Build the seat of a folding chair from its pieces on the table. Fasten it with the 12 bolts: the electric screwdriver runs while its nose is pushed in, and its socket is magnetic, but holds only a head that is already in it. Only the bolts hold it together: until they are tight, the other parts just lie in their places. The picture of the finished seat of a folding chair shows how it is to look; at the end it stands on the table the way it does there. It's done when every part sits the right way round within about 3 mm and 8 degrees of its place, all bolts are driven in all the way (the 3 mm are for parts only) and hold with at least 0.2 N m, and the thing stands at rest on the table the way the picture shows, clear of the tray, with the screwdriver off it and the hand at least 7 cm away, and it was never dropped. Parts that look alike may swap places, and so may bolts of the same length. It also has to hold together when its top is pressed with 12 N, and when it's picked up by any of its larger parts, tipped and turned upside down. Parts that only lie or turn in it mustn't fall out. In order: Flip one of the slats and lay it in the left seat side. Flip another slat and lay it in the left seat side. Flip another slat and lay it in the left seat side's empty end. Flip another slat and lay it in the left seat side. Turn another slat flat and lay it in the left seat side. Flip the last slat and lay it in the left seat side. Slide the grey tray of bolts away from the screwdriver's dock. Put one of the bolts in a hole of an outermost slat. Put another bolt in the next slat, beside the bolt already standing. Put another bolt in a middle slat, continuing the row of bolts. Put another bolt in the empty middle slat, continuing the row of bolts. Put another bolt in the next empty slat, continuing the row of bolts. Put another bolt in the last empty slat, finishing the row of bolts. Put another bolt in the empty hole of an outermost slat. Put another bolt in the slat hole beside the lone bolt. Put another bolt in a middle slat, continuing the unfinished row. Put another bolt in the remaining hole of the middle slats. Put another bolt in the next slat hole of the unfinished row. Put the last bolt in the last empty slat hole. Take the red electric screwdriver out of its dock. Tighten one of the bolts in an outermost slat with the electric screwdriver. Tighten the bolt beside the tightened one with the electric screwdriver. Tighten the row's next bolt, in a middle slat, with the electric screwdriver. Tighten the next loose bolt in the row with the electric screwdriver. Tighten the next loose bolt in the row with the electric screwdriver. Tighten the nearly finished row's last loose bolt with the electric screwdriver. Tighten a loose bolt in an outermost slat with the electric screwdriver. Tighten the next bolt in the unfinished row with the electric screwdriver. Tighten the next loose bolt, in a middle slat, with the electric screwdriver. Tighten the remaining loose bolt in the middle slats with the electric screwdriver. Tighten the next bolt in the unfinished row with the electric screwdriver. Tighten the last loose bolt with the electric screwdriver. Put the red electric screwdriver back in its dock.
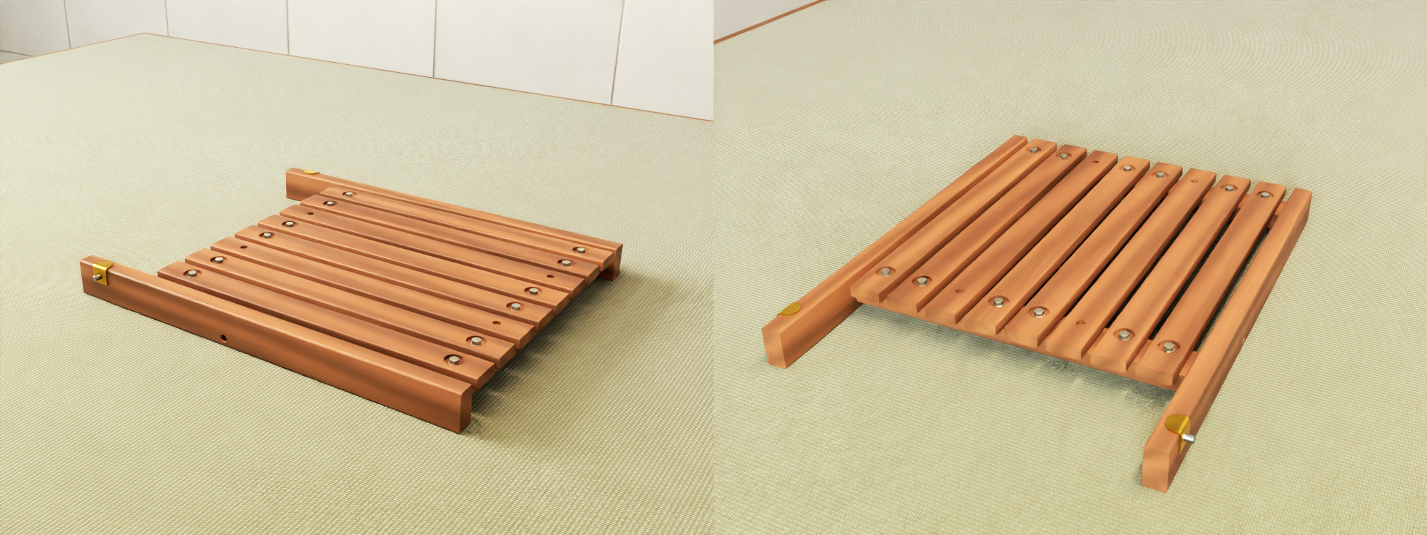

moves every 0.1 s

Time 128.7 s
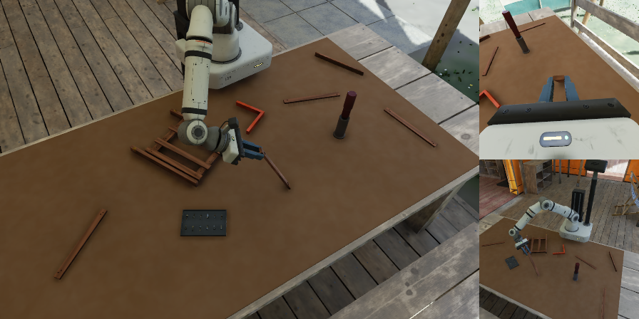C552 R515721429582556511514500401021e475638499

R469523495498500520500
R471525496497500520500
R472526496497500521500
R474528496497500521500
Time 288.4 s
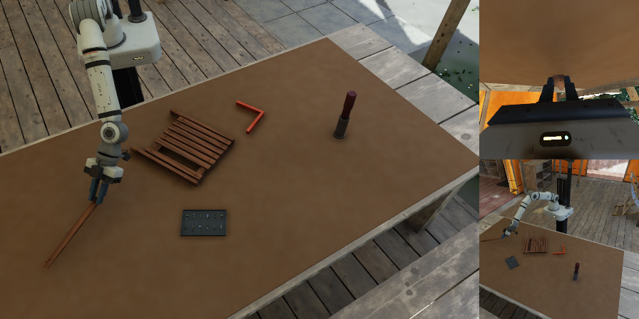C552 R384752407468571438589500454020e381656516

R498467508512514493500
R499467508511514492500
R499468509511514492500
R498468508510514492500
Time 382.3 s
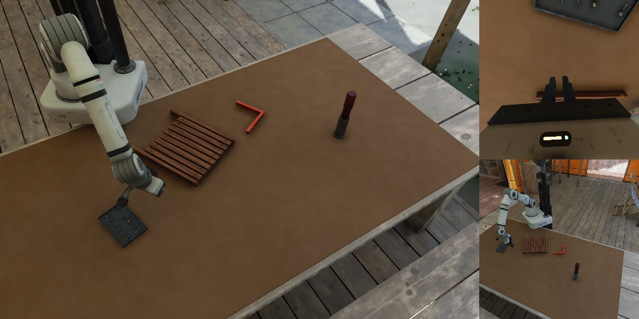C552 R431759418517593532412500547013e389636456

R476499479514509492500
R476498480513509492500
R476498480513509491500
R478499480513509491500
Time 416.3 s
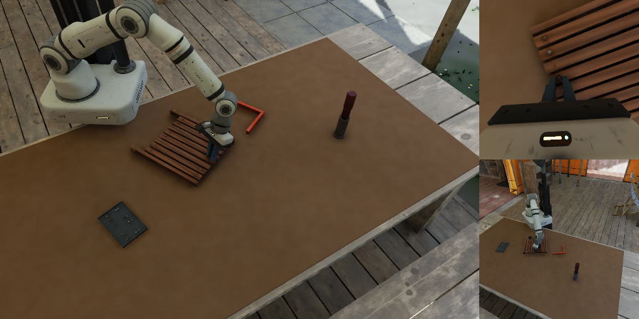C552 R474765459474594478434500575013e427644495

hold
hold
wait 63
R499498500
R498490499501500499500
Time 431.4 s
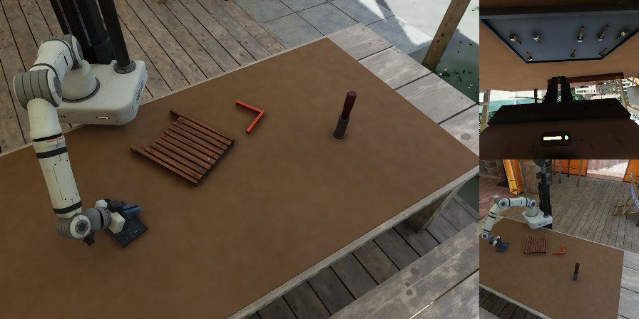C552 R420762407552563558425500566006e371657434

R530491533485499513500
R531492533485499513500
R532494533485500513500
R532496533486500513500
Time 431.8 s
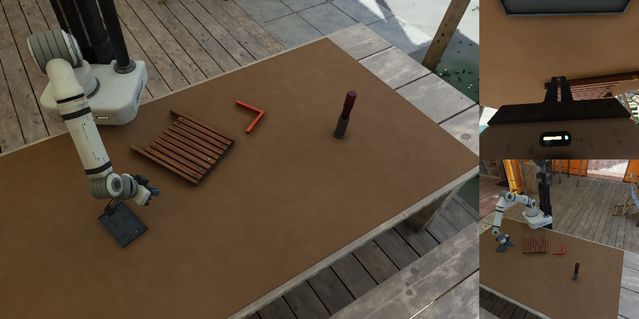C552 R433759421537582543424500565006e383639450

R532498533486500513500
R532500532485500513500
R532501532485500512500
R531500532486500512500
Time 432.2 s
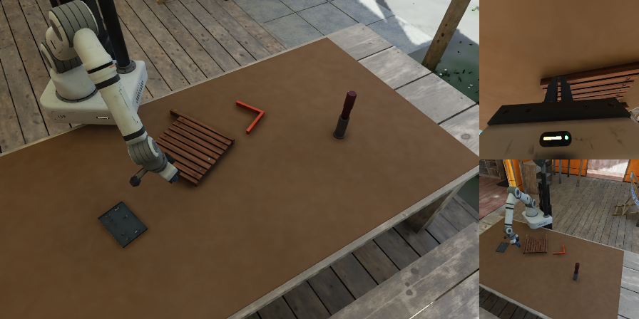C552 R446759435520595524424500565006e396631466

R531500531486500513500
R531500532485500513500
R533498532485500512500
R533497532486500512500
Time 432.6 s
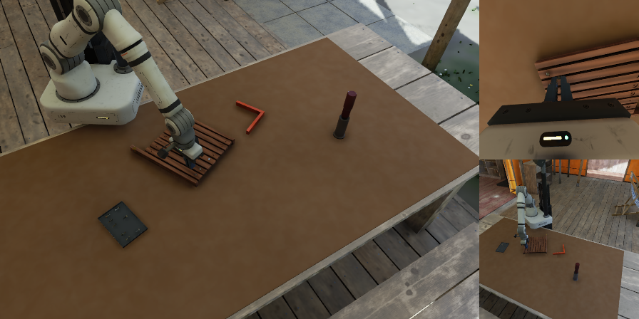C552 R458759446504600505424500565006e408629481

R532496532486501513500
R531496532485501513500
R529498529486500511500
R526502525488500510500
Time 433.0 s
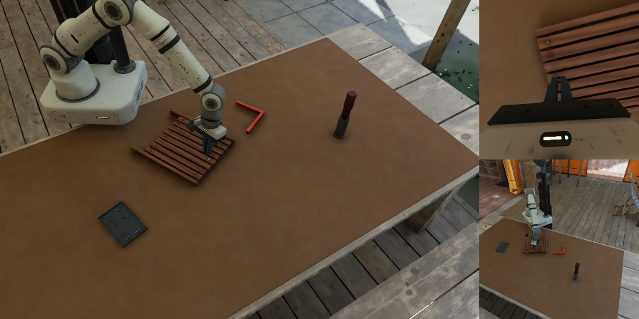C552 R473757461484597481424500565006e420635496

R517508516492500507500
R509513508
R503510502
hold
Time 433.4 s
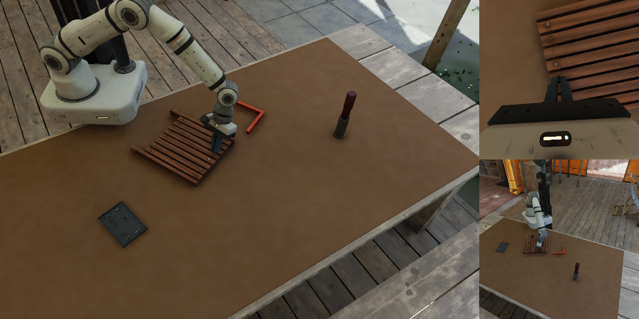C552 R478761466478594474424500565006e426641500

R500501500
hold
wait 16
R499501499
R499503499
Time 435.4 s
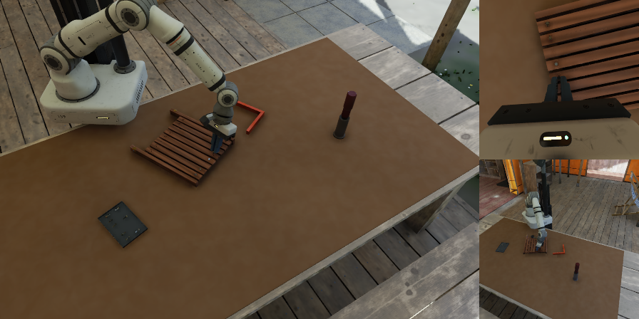C552 R478761466478594475424500565006e426641500

R499504499
R500504500
R500503500
R500503500
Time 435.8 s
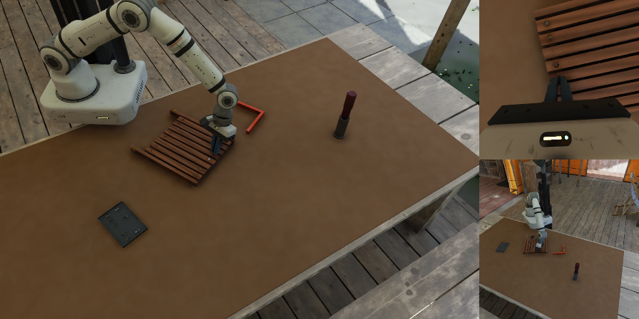C552 R478763466478594475424500565006e427642499

R500503500
R500503500
hold
hold
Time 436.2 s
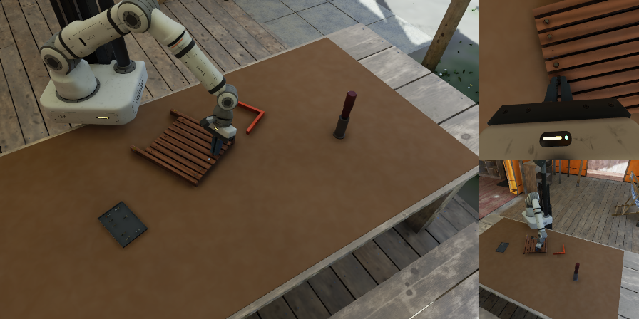C552 R478764465478594475424500565006e427643499

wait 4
R500500500500501501500
hold
R500500500500500500514
R500500500500500500507
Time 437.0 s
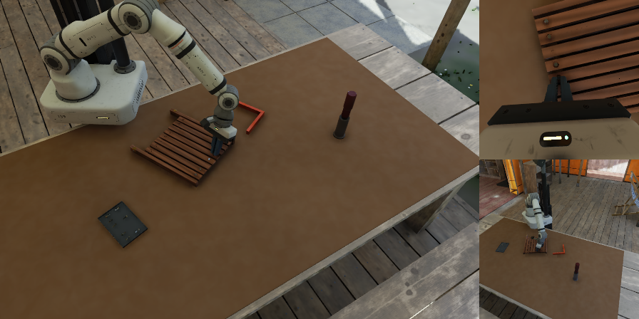C552 R478764465478594475425500566006e428643499

hold
R500500500
hold
hold
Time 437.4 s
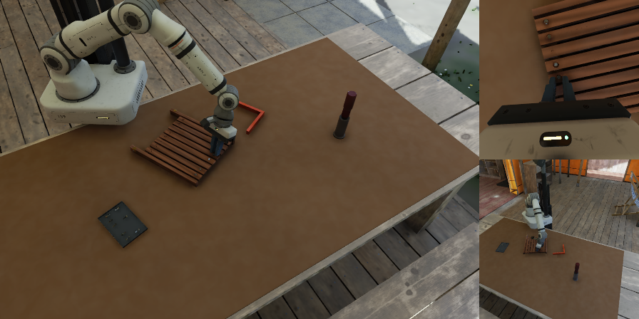C552 R478764465477594475425499566013e428644499

hold
hold
hold
hold
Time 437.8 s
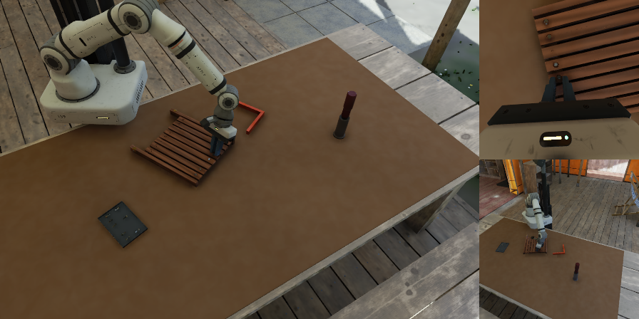C552 R478764465477594475425499566013e428644499

hold
hold
hold
hold
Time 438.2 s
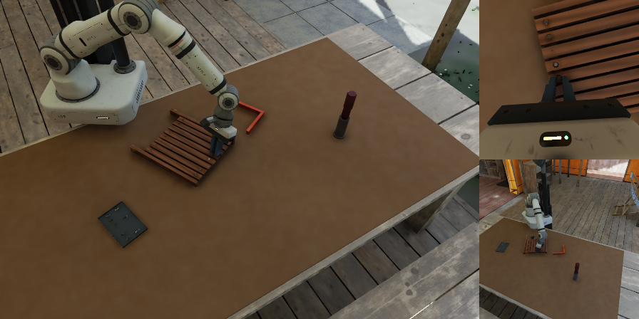C552 R478764465477594475425499566013e428644499

hold
hold
hold
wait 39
R500498500
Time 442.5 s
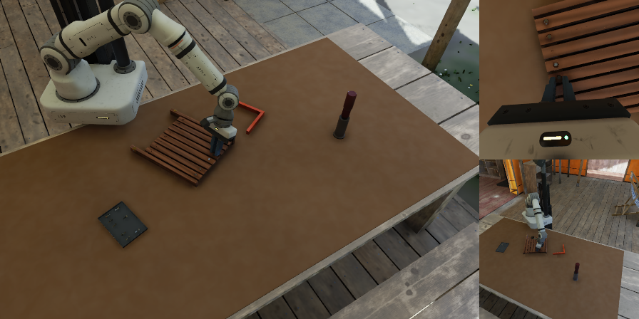C552 R478764465477594475425499566013e428644499

R499490499500500499500
R496483495501499498500
R487486485505499495500
R478494475510500492500
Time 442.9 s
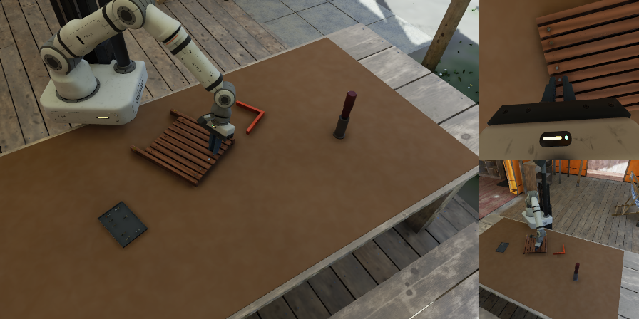C552 R475759463481596477424500565013e424638497

R472498468513500490500
R470499466514500489500
R468499465513500488500
R468499464513500488500
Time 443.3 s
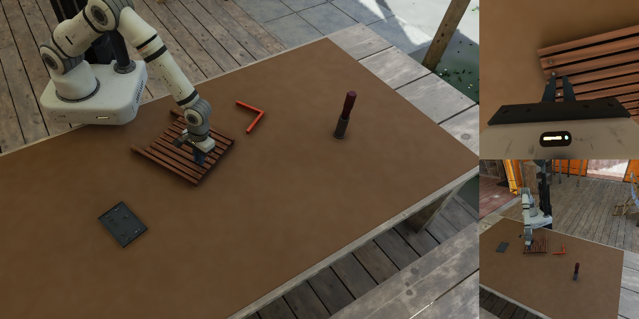C552 R463759449497600497424500565013e411632483

R468499464514499489500
R469501465514499489500
R470501465514499489500
R470500465513500489500
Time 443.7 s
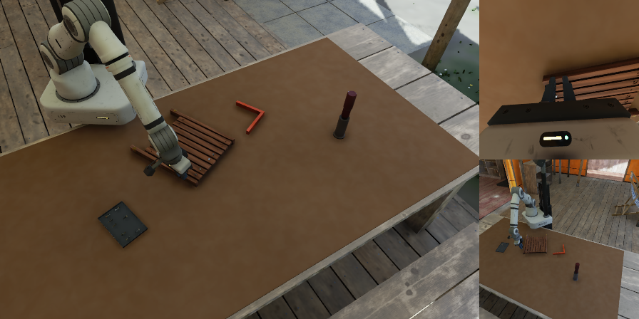C552 R450759434513598517424499565013e399632468

R469500465513500488500
R468500466514499488500
R468500466514499489500
R468500466514499489500
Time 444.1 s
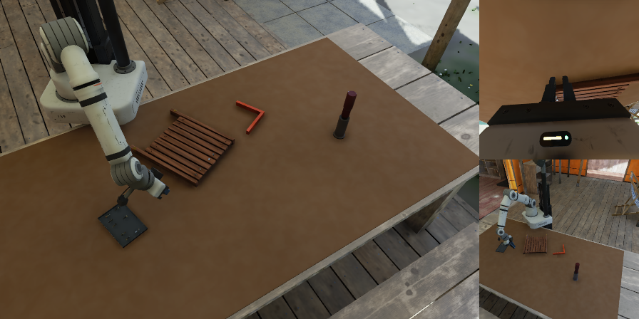C552 R436759419529589536423499564013e387638452

R467500466513500489500
R467499465513500489500
R468499466514500489500
R470500466514499489500
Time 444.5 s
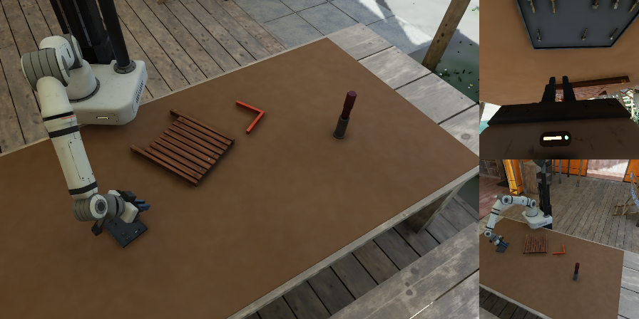C552 R423758404542574553423499564013e375652438

R470501466514499489500
R471502466513500489500
R475507471511500491500
R481512478509500493500
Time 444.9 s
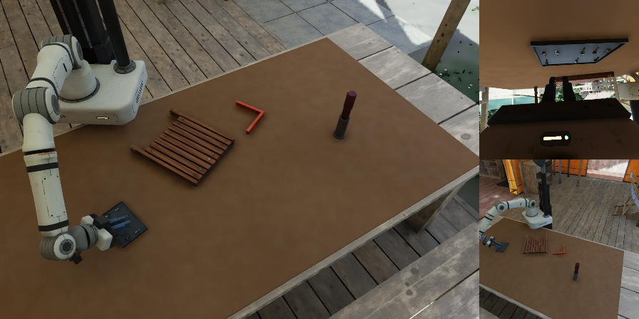C552 R410760390552556565422499563013e365674427

R489516488506500496500
R495517495
R499511499
R501505500500500500500
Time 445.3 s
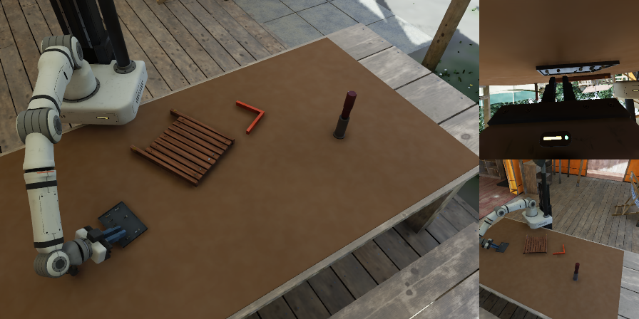C552 R407766387554550568422499563013e362687425

hold
hold
hold
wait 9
R499500501
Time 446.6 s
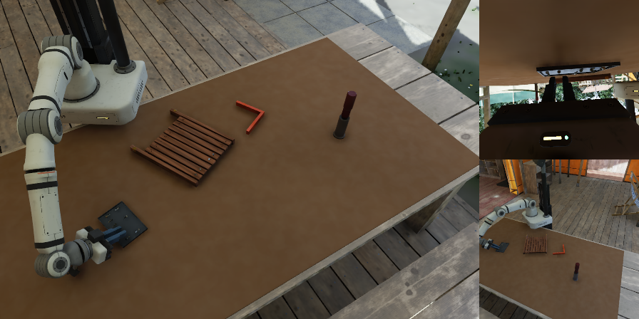C552 R407766386554550568422499563013e362687425

R499502501
R498504500
R499505500
R499505500
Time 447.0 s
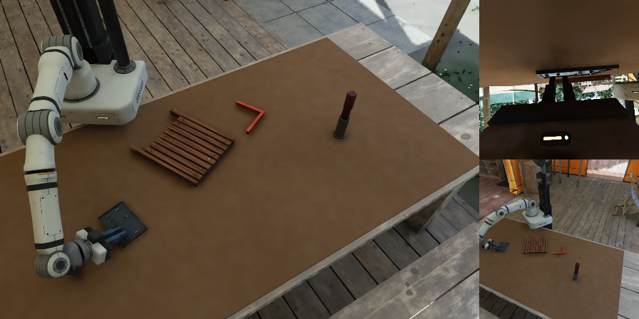C552 R407767387554550568422499563013e362688425

R500504500
R500504500500501500500
R500503500
R500503500
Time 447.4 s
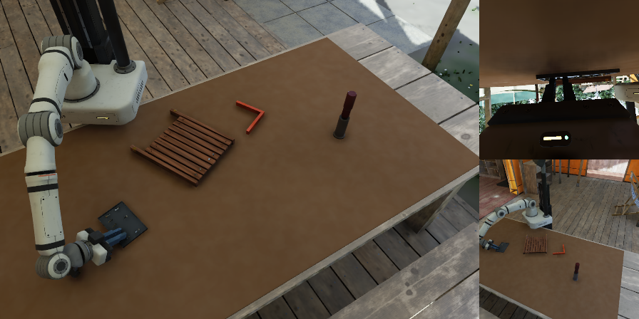C552 R407769386554550568423499563013e362689424

R500500500
hold
hold
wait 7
R500500501500500500487
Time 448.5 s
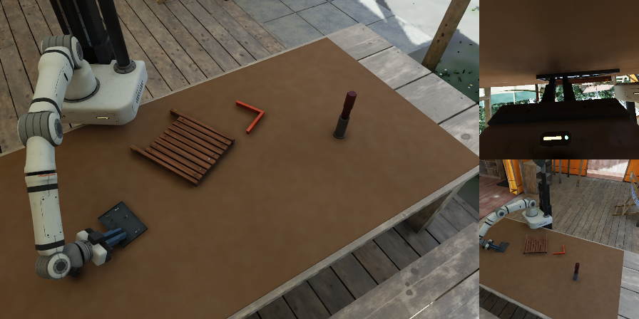C552 R407769386554550567423499563013e362689424

hold
hold
hold
hold
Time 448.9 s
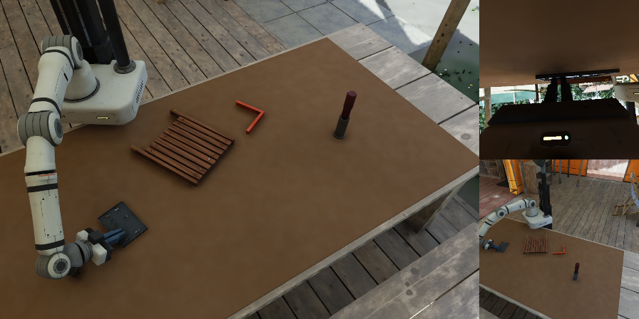C552 R407769387554550568423499563006e362689425

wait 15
R501498500
R502490501
R505482505498500501500
R514483516494500505500
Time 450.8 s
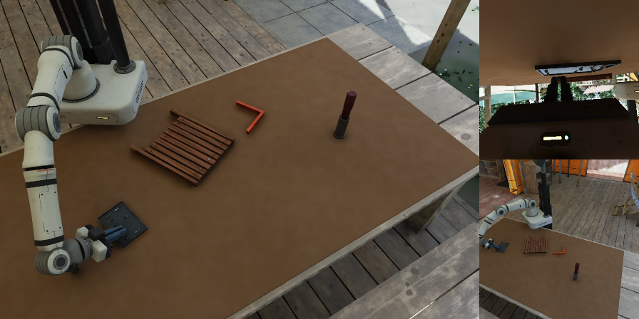C552 R408764388554552566423499564006e363684425

R524488527491500508500
R529492534489499510500
R530493536488499510500
R531492537487500510500
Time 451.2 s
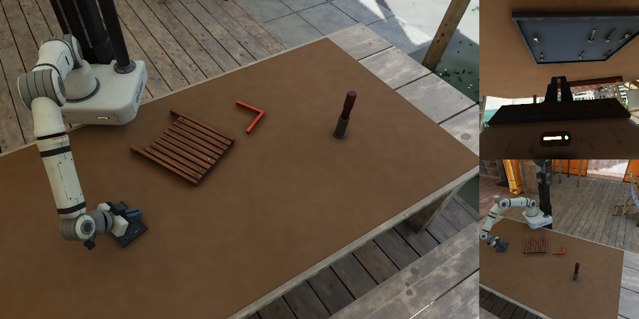C552 R421761402545569557423499563006e372660433

R532492537487500510500
R532494536488500511500
R531497535488500511500
R531499535487500510500
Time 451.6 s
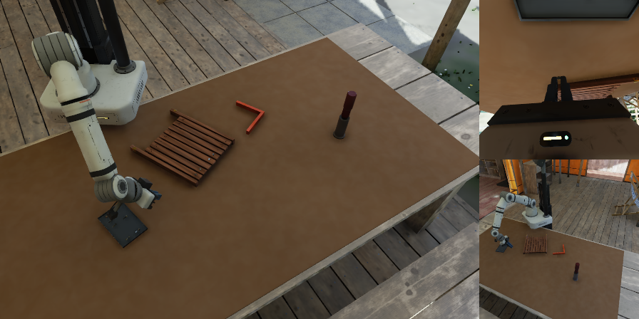C552 R434759418533584542423499564006e384643447

R531499536487500510500
R532499536488500510500
R532500535488500510500
R532500536487500510500
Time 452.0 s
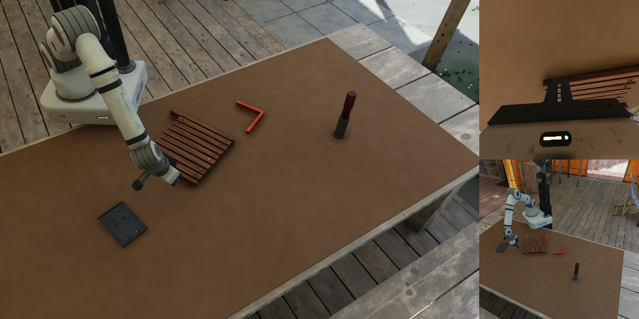C552 R446760431522594528423499564006e395634462

R532500537487500510500
R532499538487500511500
R532497536488500511500
R532496536488500510500
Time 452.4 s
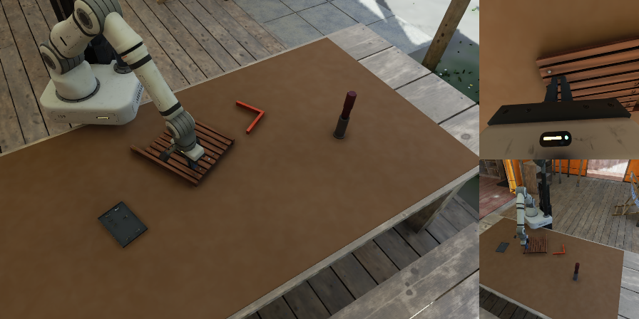C552 R461759449504600507423499564006e407631478

R531497536488500510500
R530497536487500510500
R529496536487501510500
R530494537487501510500
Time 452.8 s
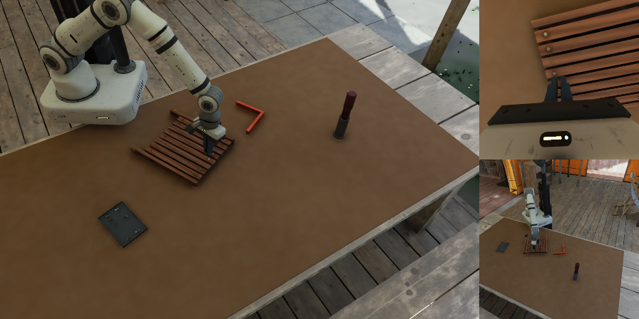C552 R474757464489599488423500564006e418633493

R530495536488500510500
R527499532489500509500
R522505525491500507500
R513510515495500504500
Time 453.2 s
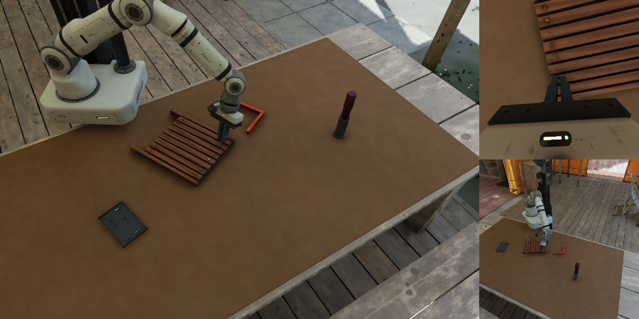C552 R485758476478594474423500564006e428641506

R506512506498500502500
R501508501
hold
hold
hold
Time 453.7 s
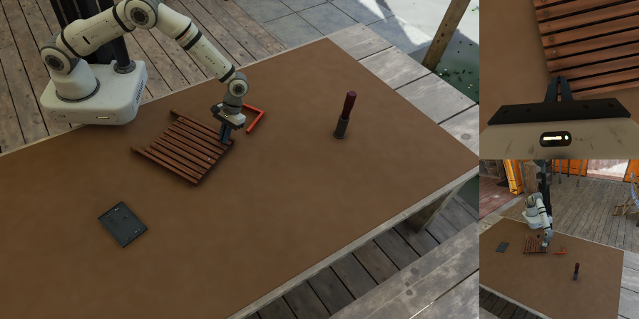C552 R485760477477593473423500564006e430644507

R500500500
hold
R500500500
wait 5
R500501500
R499504500
R499506500
